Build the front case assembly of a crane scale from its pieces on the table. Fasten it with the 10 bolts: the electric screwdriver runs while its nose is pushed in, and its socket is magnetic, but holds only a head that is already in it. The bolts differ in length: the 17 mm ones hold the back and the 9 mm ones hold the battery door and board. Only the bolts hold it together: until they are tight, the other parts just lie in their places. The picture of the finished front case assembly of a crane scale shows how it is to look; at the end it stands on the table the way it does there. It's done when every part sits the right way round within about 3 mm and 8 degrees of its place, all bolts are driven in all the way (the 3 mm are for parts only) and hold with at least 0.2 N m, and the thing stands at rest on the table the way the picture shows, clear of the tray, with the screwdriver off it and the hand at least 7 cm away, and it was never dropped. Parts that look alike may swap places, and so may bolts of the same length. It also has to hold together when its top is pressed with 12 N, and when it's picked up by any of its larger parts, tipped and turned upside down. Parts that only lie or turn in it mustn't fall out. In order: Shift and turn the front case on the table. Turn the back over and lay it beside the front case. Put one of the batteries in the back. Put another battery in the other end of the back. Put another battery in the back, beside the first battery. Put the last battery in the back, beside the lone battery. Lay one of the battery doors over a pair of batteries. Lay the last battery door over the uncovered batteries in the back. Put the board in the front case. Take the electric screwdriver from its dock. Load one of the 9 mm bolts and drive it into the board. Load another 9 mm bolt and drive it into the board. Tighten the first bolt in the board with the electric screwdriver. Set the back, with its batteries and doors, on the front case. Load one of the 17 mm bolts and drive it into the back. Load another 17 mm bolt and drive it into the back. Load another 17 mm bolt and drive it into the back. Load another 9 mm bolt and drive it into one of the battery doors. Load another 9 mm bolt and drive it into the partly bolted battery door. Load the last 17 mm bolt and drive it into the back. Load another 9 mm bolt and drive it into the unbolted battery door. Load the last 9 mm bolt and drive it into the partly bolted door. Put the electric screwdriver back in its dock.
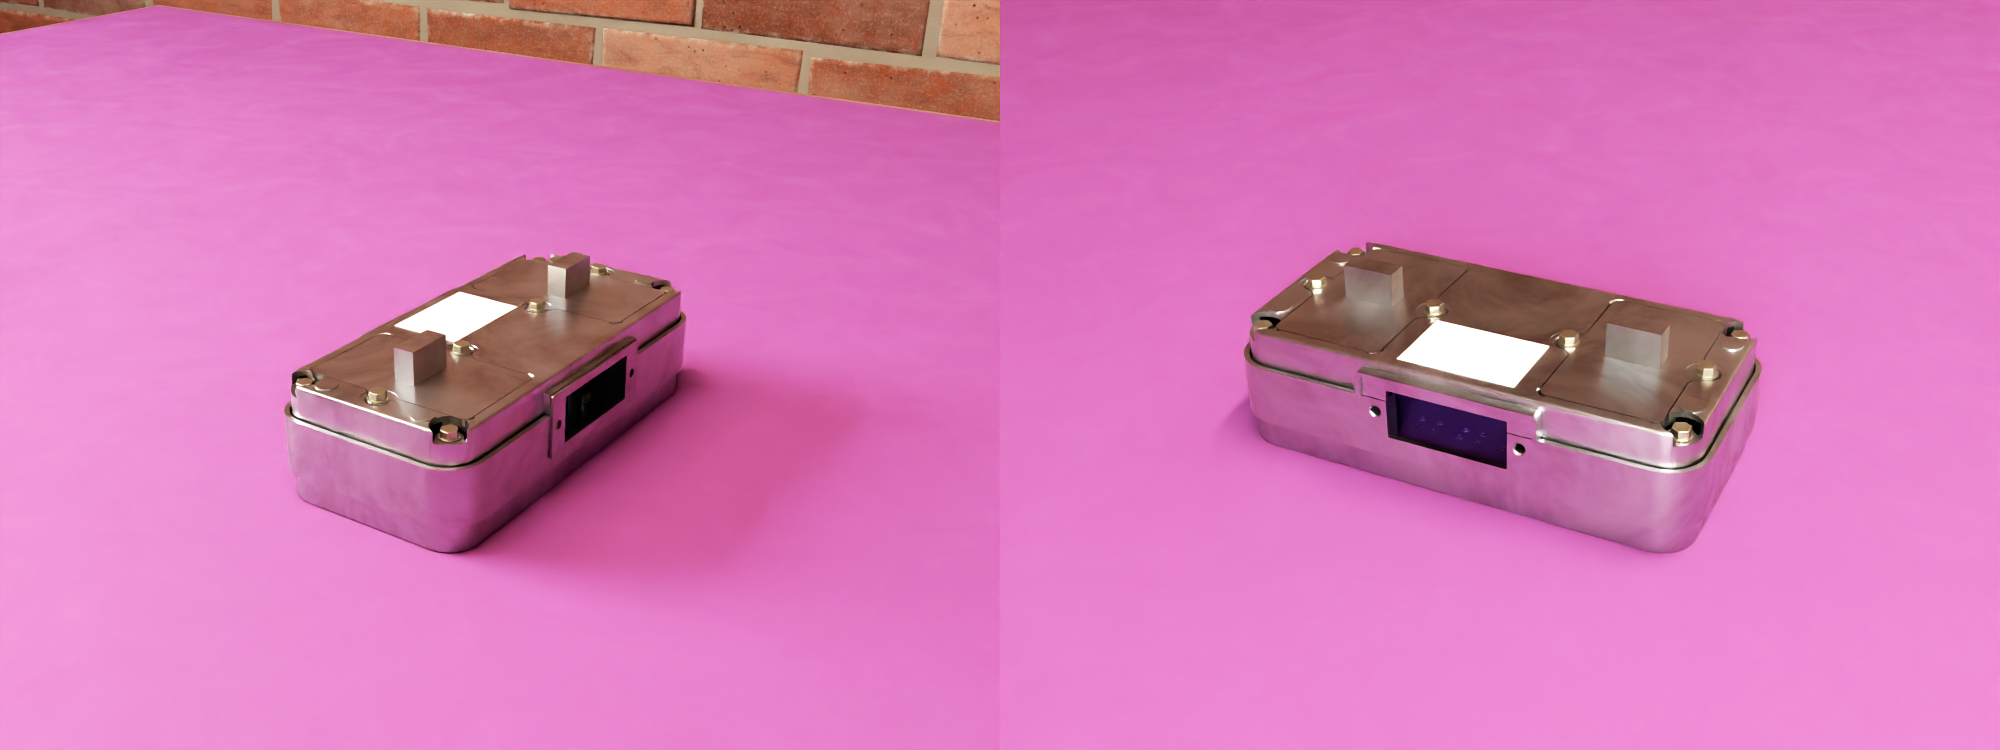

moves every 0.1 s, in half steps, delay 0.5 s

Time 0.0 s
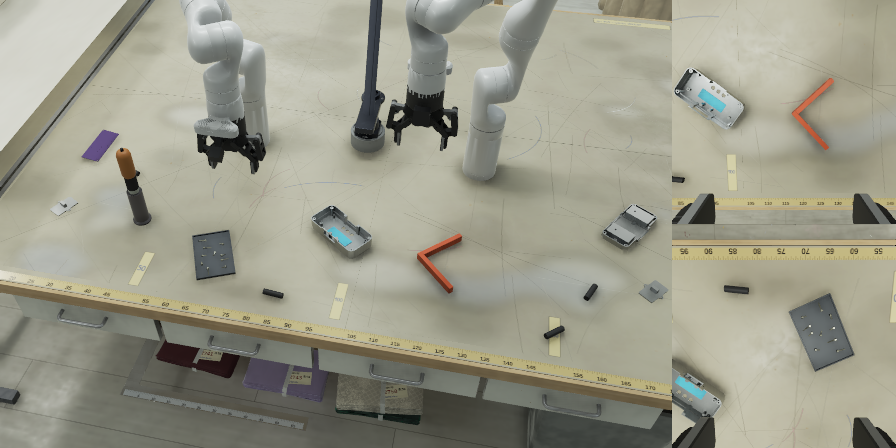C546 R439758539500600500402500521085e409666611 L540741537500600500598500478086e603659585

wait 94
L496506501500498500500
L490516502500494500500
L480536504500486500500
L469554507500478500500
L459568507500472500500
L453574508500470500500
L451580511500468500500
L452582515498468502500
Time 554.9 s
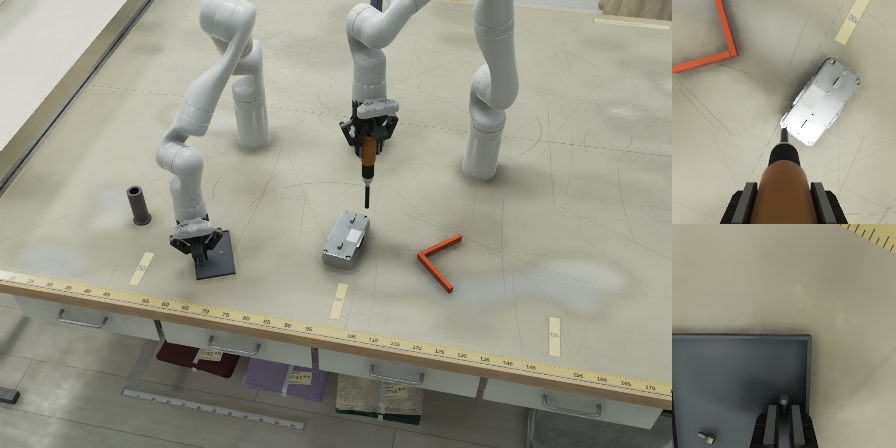C546 R411826534500600500402500478007e439686577 L515764561501600499404501473036e575657604

hold
hold
hold
R501508504502500502514
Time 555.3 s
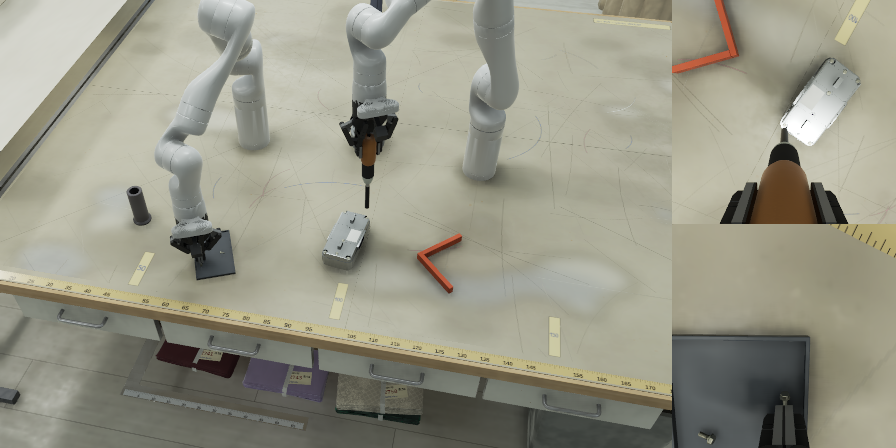C546 R411826534500600499402500478000e439686577 L515764561501600499404501473036e575657604

R501508504502500502508
R500510502502500500500
R496508501
hold
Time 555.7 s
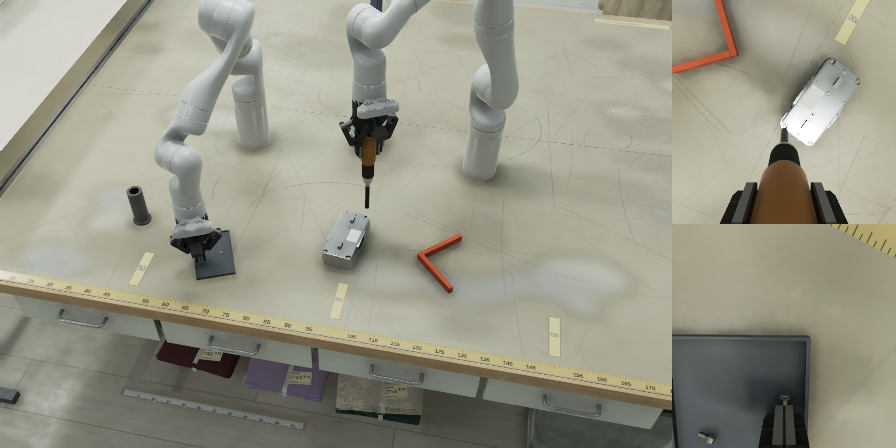C546 R411826534500600499402500478000e439686577 L515764561501600499404501473036e575657604

hold
hold
hold
hold
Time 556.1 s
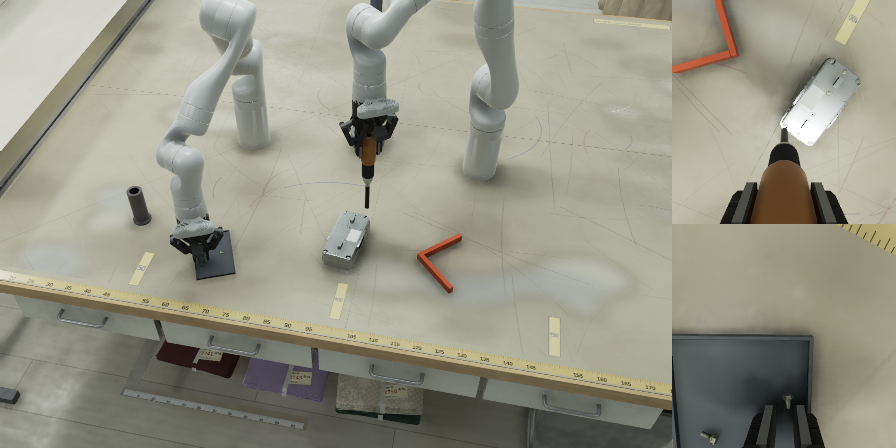C546 R411826534500600500402500478012e440686577 L515764561501600499404501474036e575657604

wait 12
R503498503
R503486503
R503468503502486498500
R500456500500468498500
R502464500500452498500
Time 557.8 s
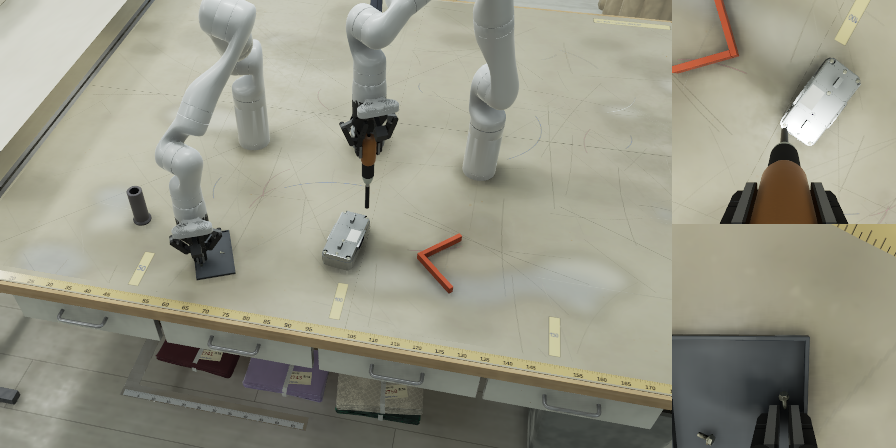C546 R411826534500600500402500478006e440686577 L515764561501600499404501473036e575657604

R504482501499442496500
R504488501499438496500
R502488502497438497500
R504490501497438495500
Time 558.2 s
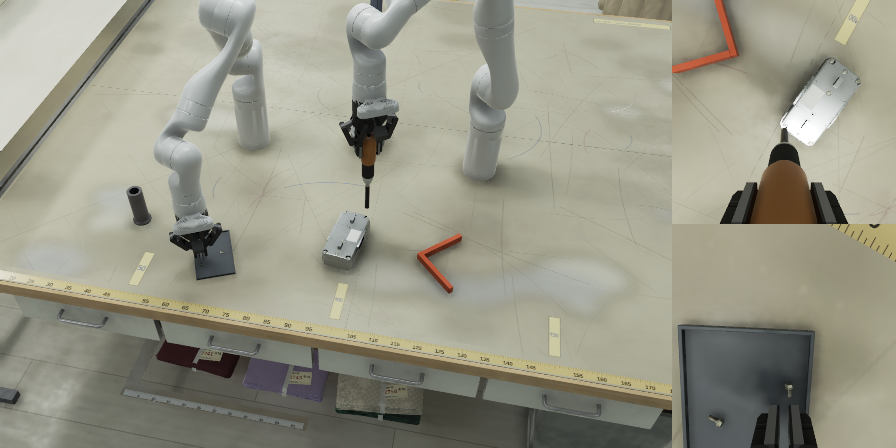C546 R411820534501600500405501468006e439683580 L515764561501600499404501473036e575657604

R503492503497438497500
R505492503497438497500
R504490501495438495500
R502490502495438495500
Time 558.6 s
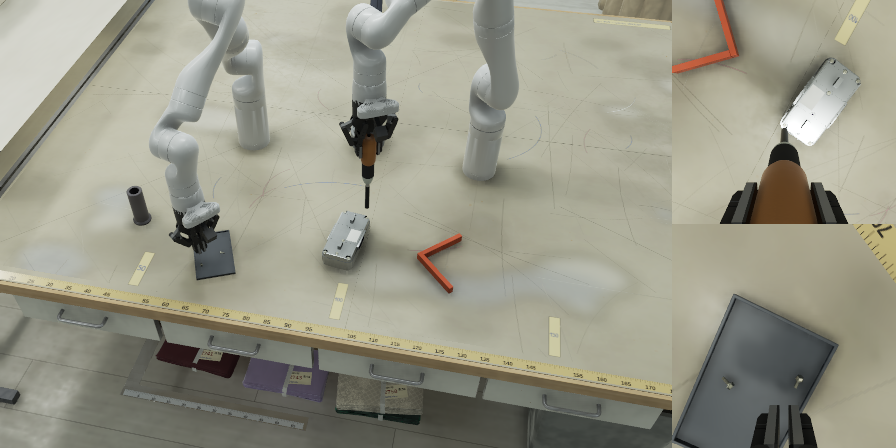C546 R412817535503600500429502430006e433680584 L515764561501600499404501473036e575657604

R505490503495438497500e463494516
R505490503495440497500
R502490502495440497500
R504490501493438495500
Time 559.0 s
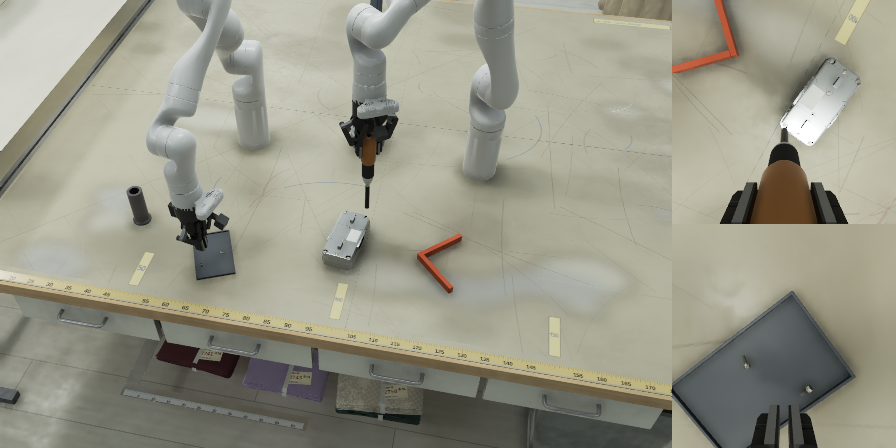C546 R413815535506600500469502405006e425678586 L515764561501600499404501474036e575657604

R505490503493438495500
R503490503493438495500
R504490501493438495500
R503492503491438498500
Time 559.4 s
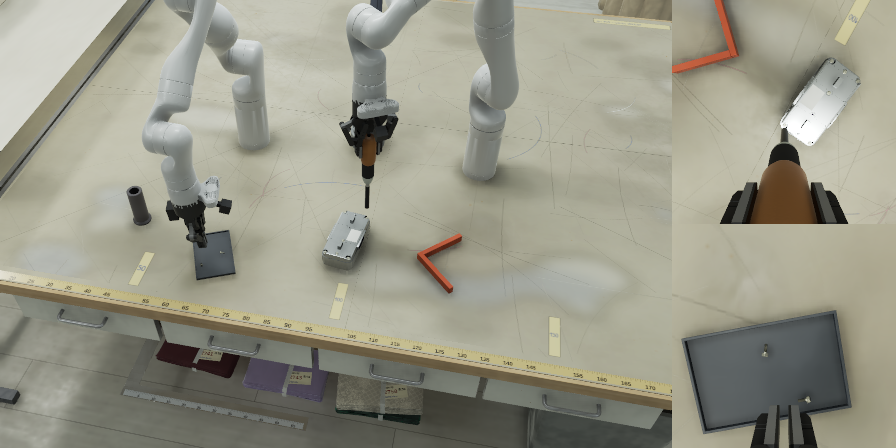C546 R414813536509600500508499400006e420677589 L515764561501600499404501473036e575657604

R505494503491438496500
R505492503491438496500
R503494503491440496500
R507494503491438496500
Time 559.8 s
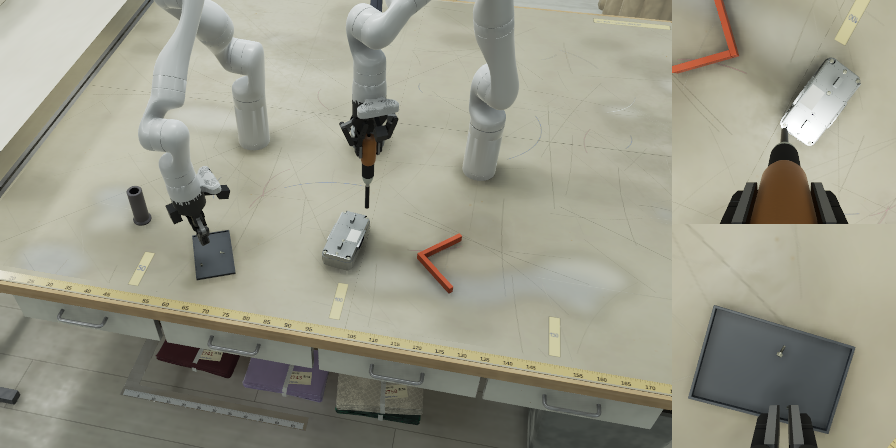C546 R415811536512599499553493415006e413676591 L515764561501600499404501473036e575657604

R505494503491438496500
R504494501489440496500
R505496503489440496500
R505498505489440496500
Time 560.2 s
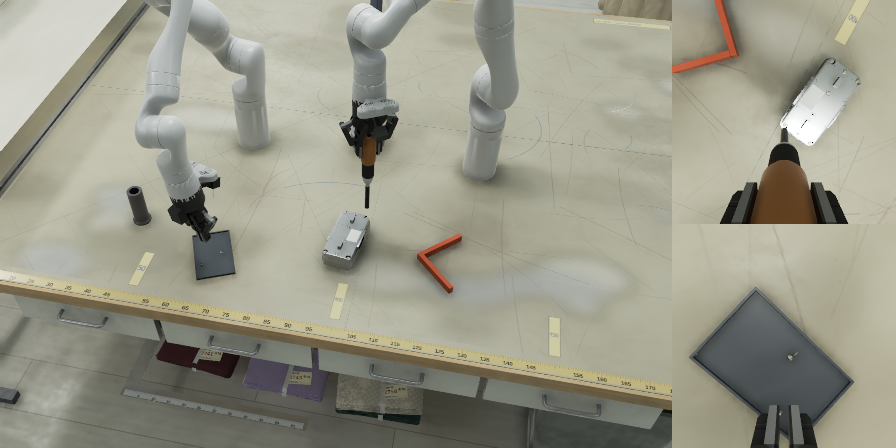C546 R415809537514599499585487449006e407676594 L515764561501600499404501473036e575657604

R505498503489442496500
R505500503487440497500
R507500503487438497500e459514511
R507502505487438497500
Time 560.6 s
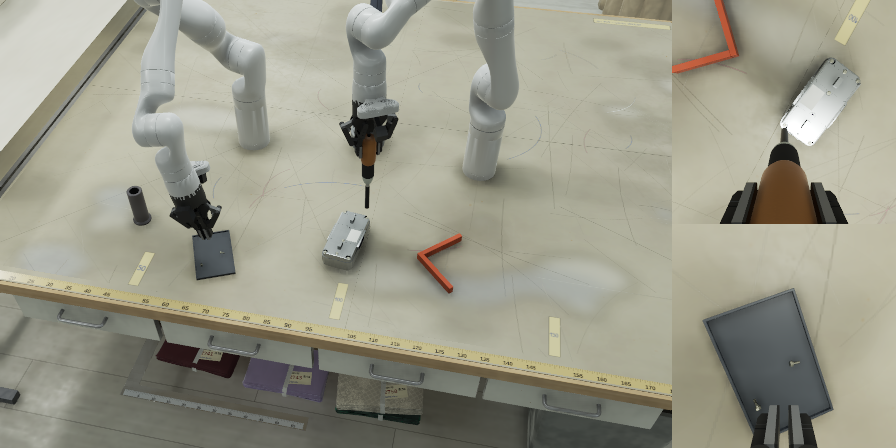C546 R416808537517598499598483493006e400677597 L515764561501600499404501473036e575657604

R509504504485438495500
R507504505485436495500
R508506507485436497500
R509506504483436498500
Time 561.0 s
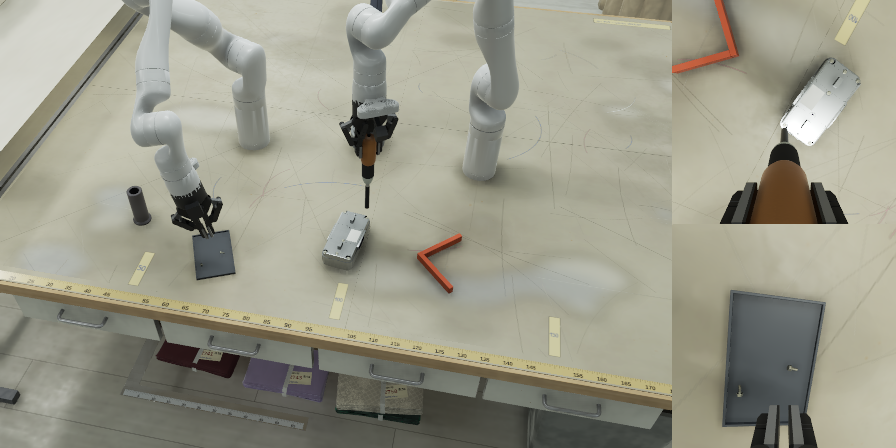C546 R417808538520598499588482544006e391680599 L515764561501600499404501473036e575657604

R509510504483436496500
R507514505485440495500
R505528505487446497500
R505538505489458498500
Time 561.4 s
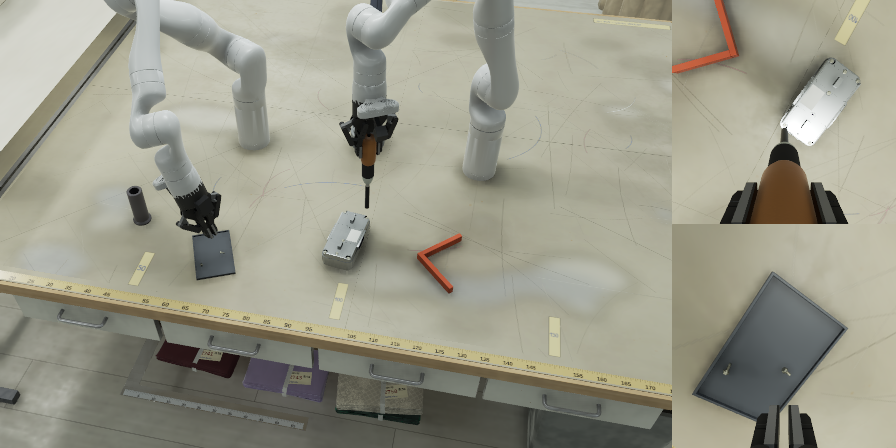C546 R419809539524597498562486577006e385682600 L515764561501600499404501473036e575657604

R503536503494478499500
R500526500
hold
R500504500500500500500
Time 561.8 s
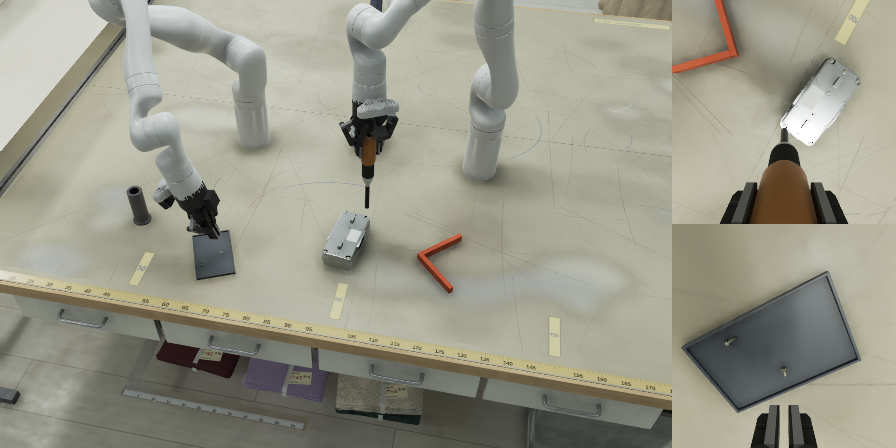C546 R421811540527596498520496598006e377687601 L515764561501600499404501473036e575657604

R500498500
hold
hold
hold
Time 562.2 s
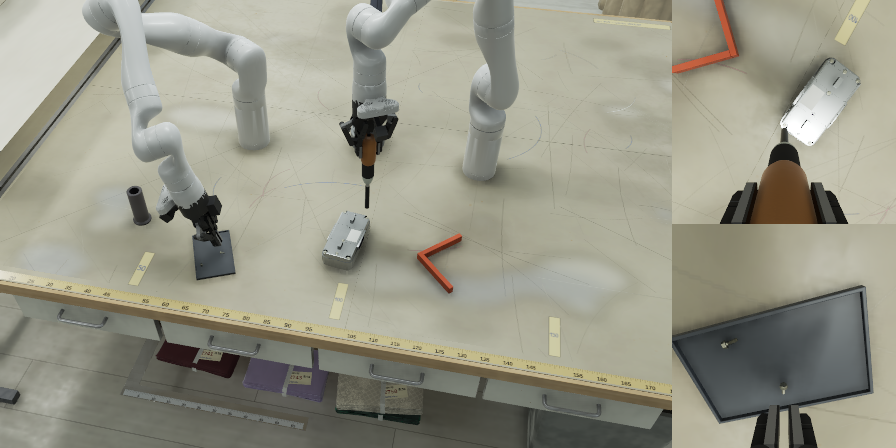C546 R421818540528596499506500600006e373693598 L515764561501600499404501474036e575657604

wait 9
R508504498
R514510497
R522518497
R520520498
R515520501
R504516499
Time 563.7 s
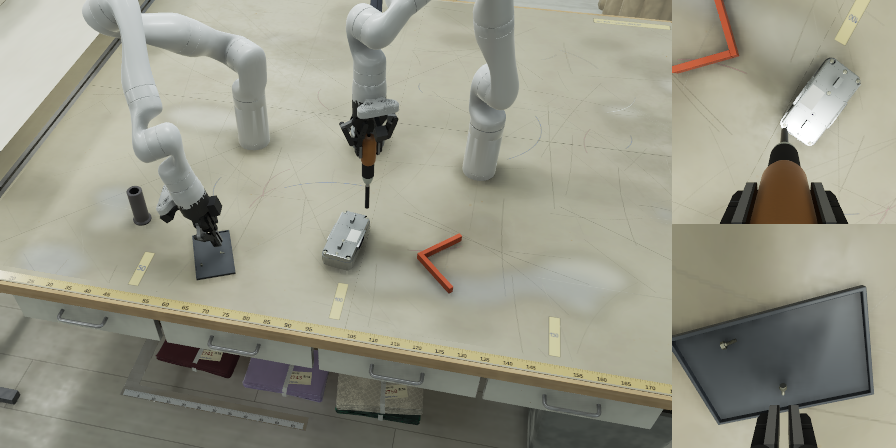C546 R421818540527596498506500600006e373693598 L515764561501600499404501473036e575657604

R500510500
hold
hold
hold
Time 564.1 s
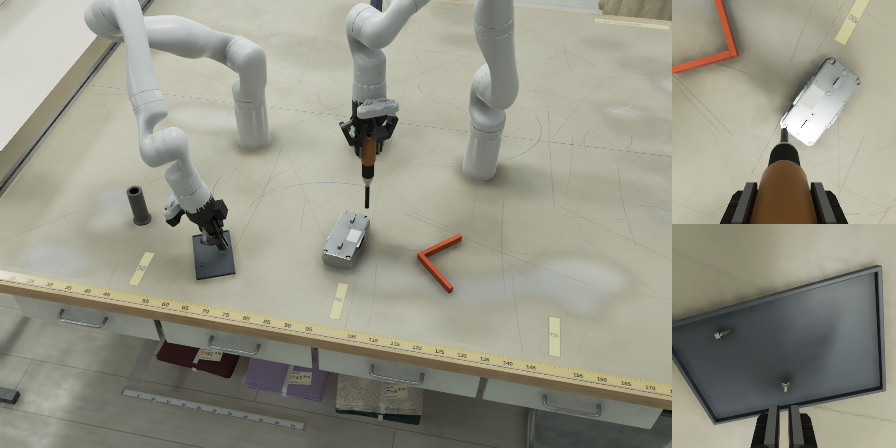C546 R425821540528596499506500600006e375695595 L515764561501600499404501474036e575657604

hold
hold
hold
hold
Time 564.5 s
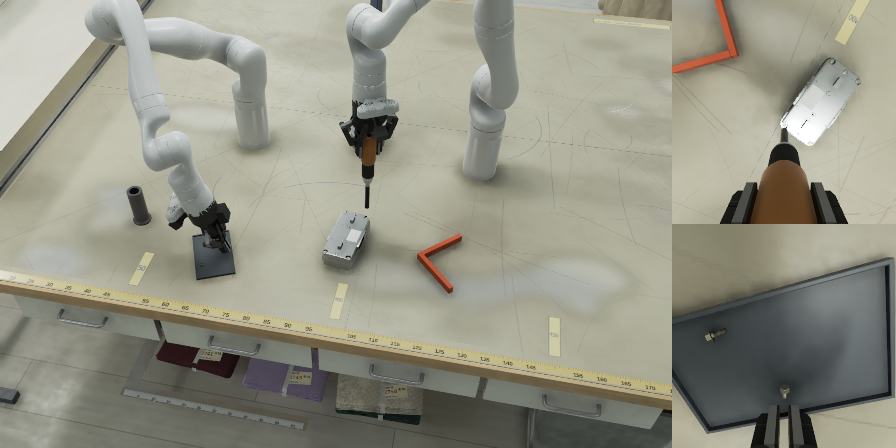C546 R425823540528596498506500600006e375696594 L515764561501600499404501473036e575657604

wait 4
R500502500
R500504500
R500506502
R500508502
R502510502
R502510500
R500508500
R498506500
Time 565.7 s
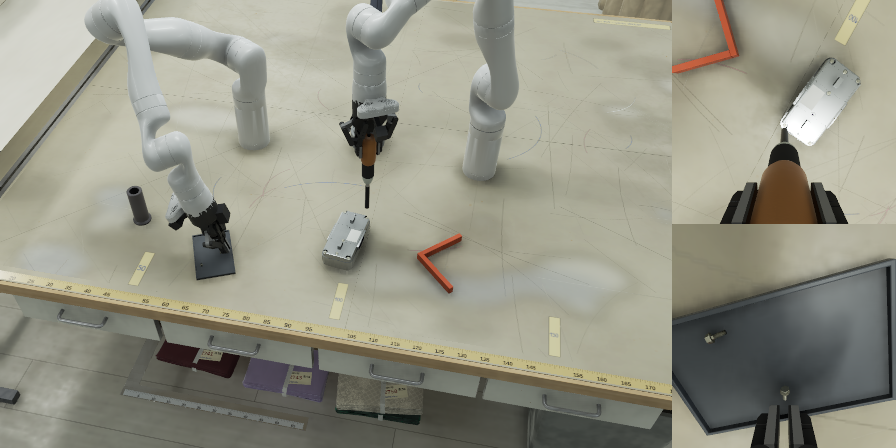C546 R425824540528596498506500600006e375696594 L515764561501600499404501473036e575657604

R498506502
hold
R498506502500500500495
hold
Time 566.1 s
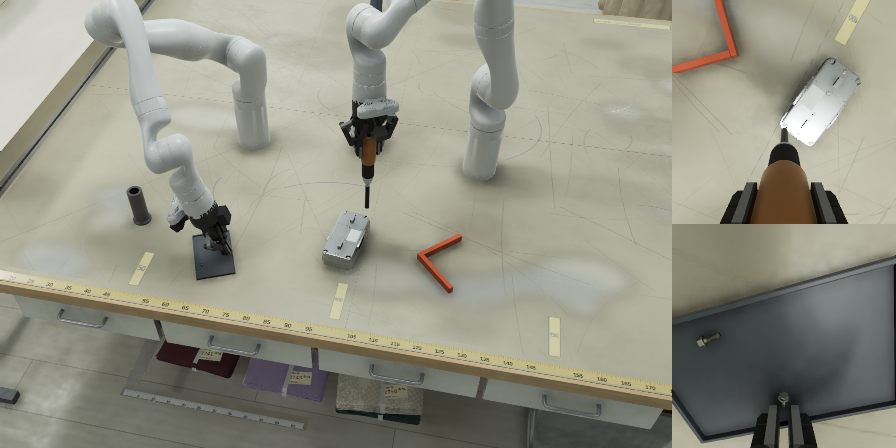C546 R426826540528596498506500600006e375697593 L515764561501600499404501473036e575657604

hold
hold
hold
hold
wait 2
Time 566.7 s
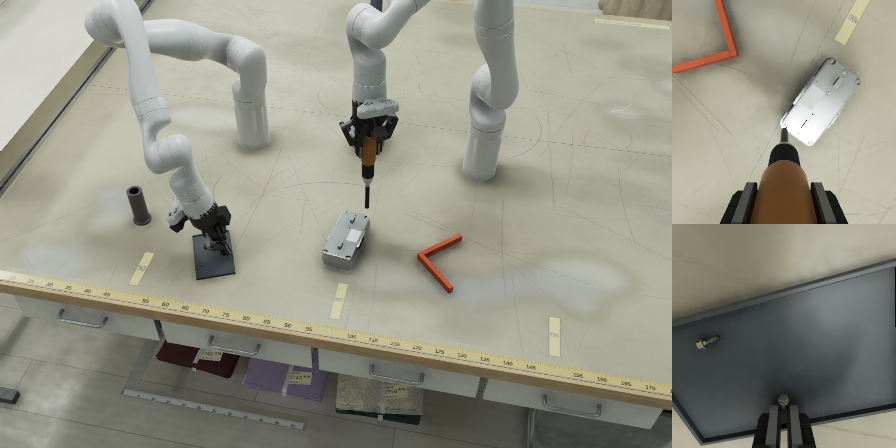C546 R425826540527596498506500600002e375697593 L515764561501600499404501473036e575657604

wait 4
R498504500502502500500
R498498500503510497500
R498488502509520494500
R498474502514534489500
R502462498519548486500
R508460500525556484500
R518462500531560483500
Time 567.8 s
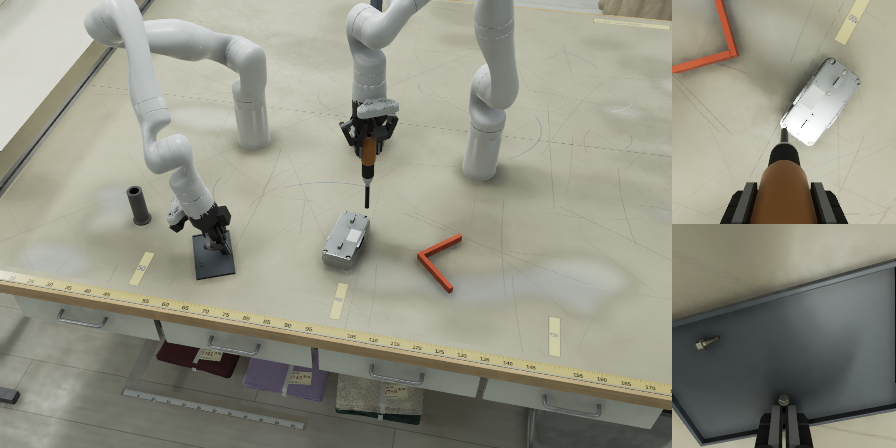C546 R425826540528596498506500600002e375697593 L515764561501600499404501473036e575657604

R525468501533560483500
R535474501533558485500
R543480501536558486500
R548484502538556486500
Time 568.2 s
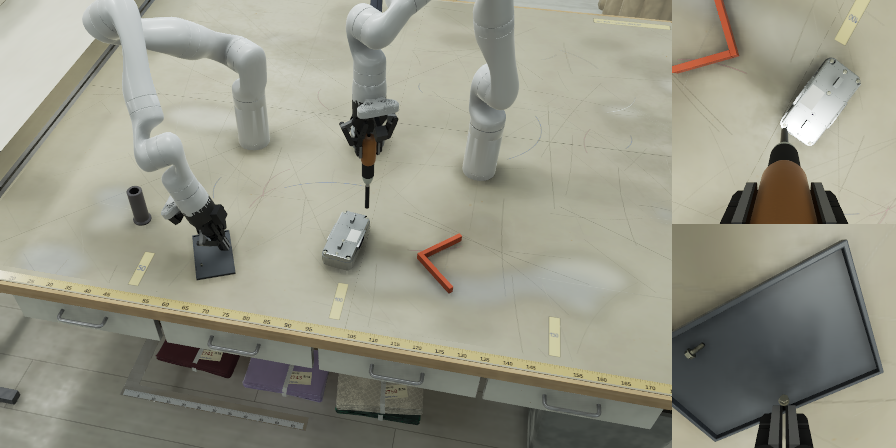C546 R425821540534594500530489595002e373696595 L515764561501600499404501473036e575657604

R549484501540556485500
R552484503542554487500e510508481
R550486503545552488500
R548488504545552488500 L498498498
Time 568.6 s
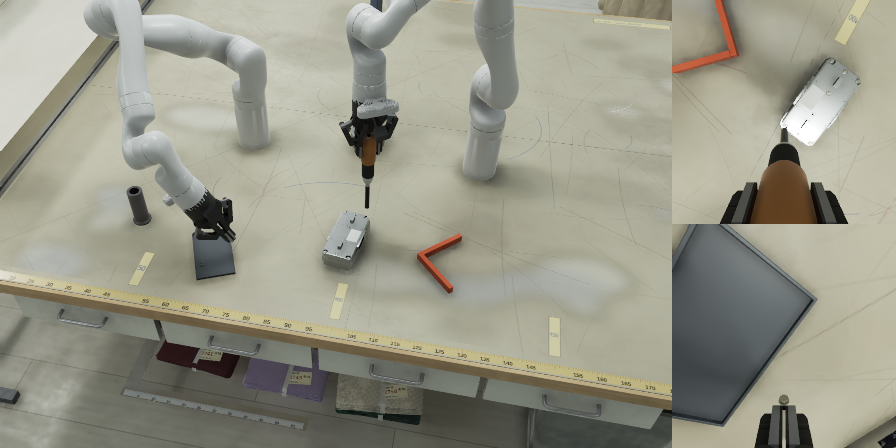C546 R430814541546589504564464568002e375694596 L515764561501600499404501473036e575657604

R550492505546550488500 L491494496500506500500
R550492505549548489500 L480488492500514500500
R551492507549548489500 L465478489500522500500
R549492508549546491500 L451470484500528500500
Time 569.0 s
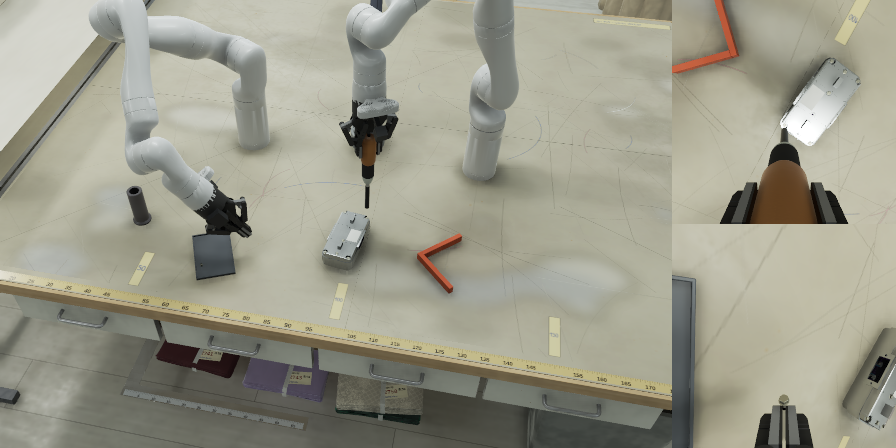C546 R441811541556582508579443522002e378694592 L515764561501600499404501473036e575657604

R548496512553544490500 L447468483500532500500
R548496512556542492500 L449468482500534500500
R548498512556540492500 L447468483500534502500
R552498513556538492500 L445468483500534502500
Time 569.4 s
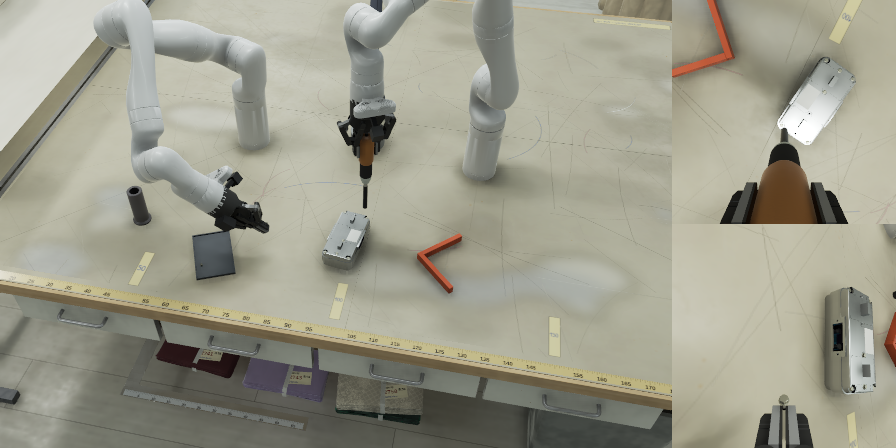C546 R452808543566574513574439471002e382696587 L513763560501600499402501478036e573658603

R550498512558538493500 L445470483500534500500
R552496511554534494500 L448474485500534500500
R554494513540522495500 L452486488500530500500
R550494514524512497500 L465498491500522500500
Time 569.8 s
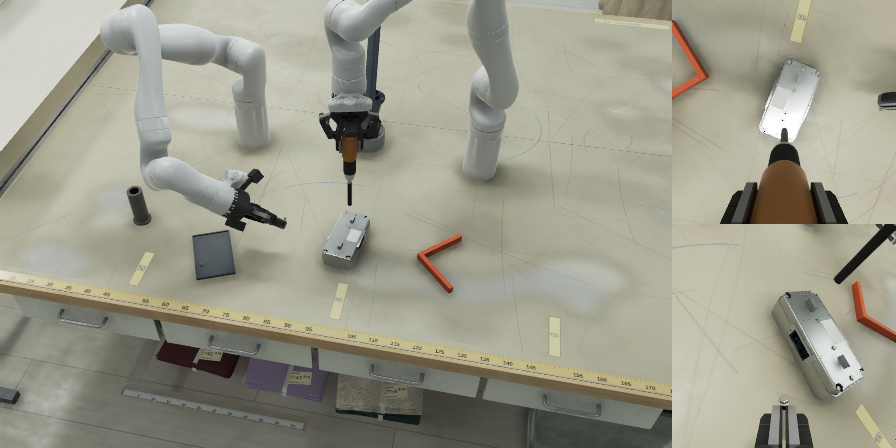C546 R462807545575564516553455428002e386698582 L502757557501600498400501501036e567660598

R537492510510506500500 L481510496500512502500
R524494507 L496512499
R513496501 L502508500
hold
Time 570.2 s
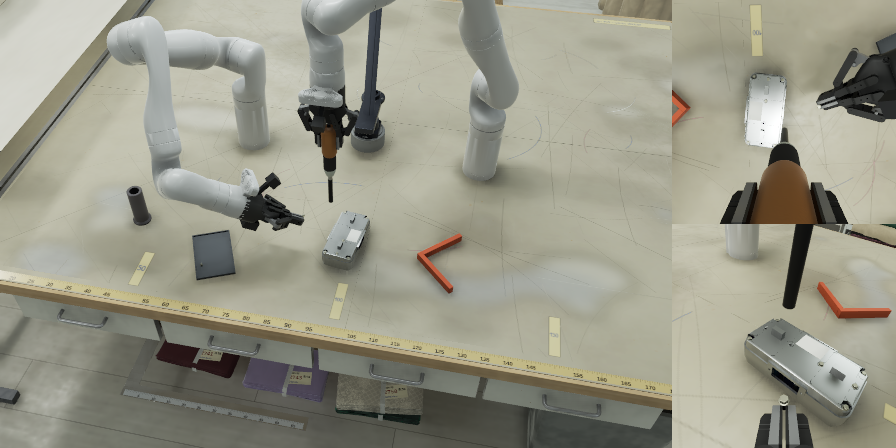C546 R473806547583553518528489405002e390701577 L491751553501600499404501527036e558664593

hold
hold
hold
hold
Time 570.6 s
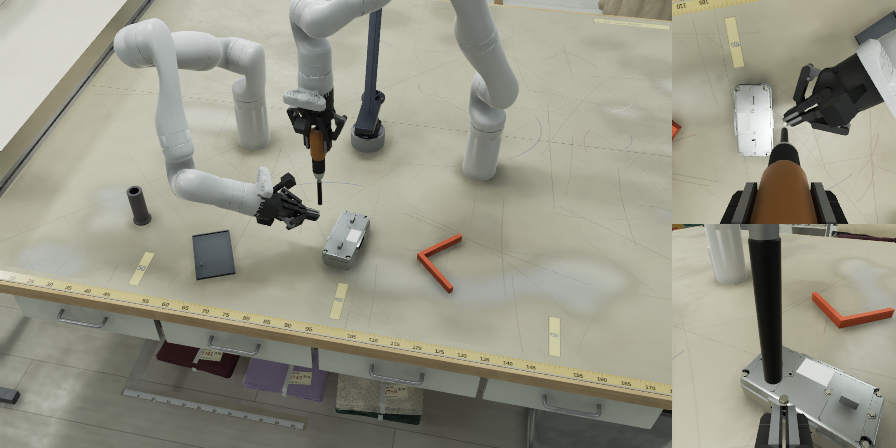C546 R482805549584551519522500402002e394701575 L486752552500600499407501537036e555666590

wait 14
L500500498
L499504494
L498510490
L500512490
L501510494
L500506498
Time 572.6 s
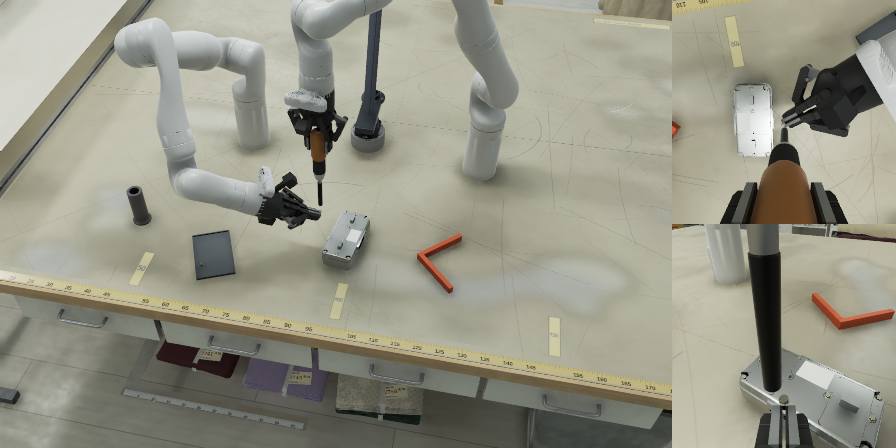C546 R482805550584551519522500403002e394701575 L486752552500600499407500537036e555666590

L500502500
R500498500
hold
hold
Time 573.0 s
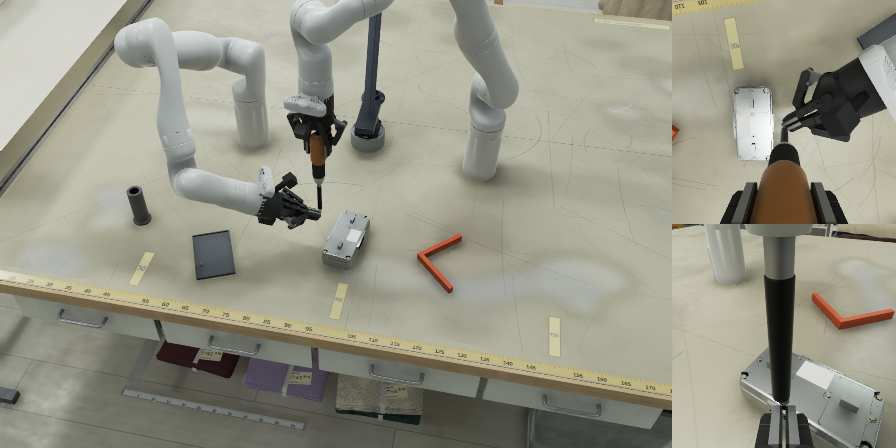C546 R482805550584551519522500403002e394700575 L486755550500600499407501537036e554667589

hold
hold
hold
hold
hold
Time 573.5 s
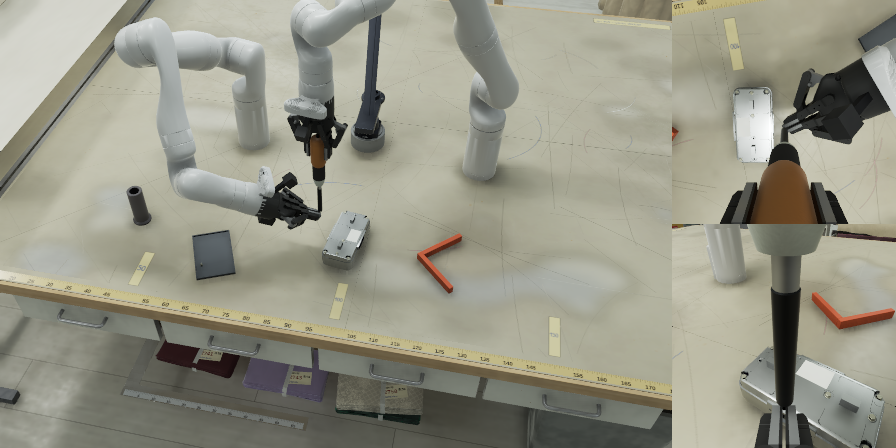C546 R482805550584551519522500403002e394700575 L486755550500600499407500537036e554667589

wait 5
L500500500500486500500
L498500500500462500500
L498500500500446500500
L498500500500442500500
L500500502500444500500
L500500502500444500500
L500500502500458500500
hold
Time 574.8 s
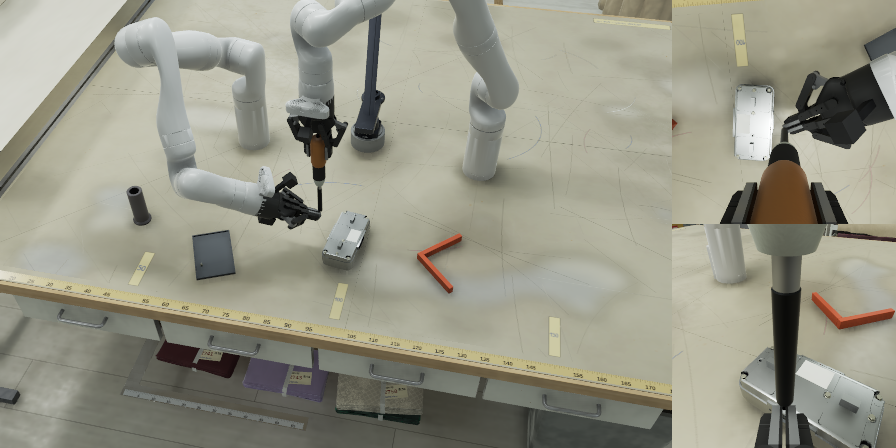C546 R482805550584551519522500403002e395700575 L486755550500600499402500519036e553667590

L500500500500496500500
hold
L500500500
hold
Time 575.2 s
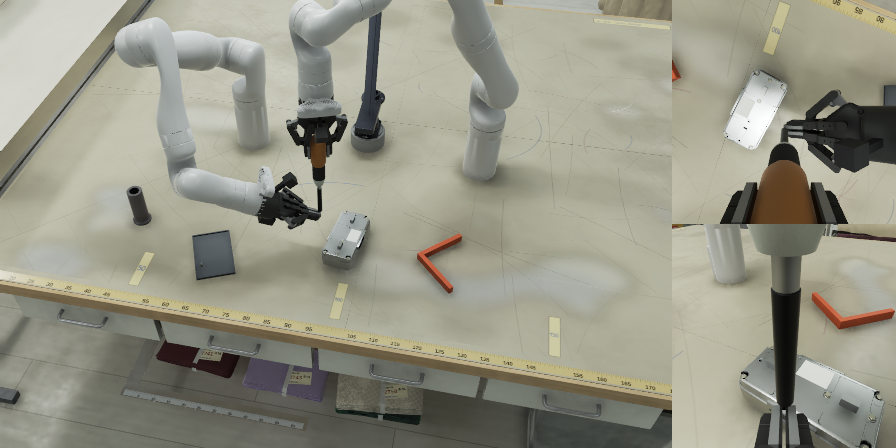C546 R482805550584551519522500403002e395700575 L486755550501600499403500477036e552667593

hold
hold
hold
hold
hold
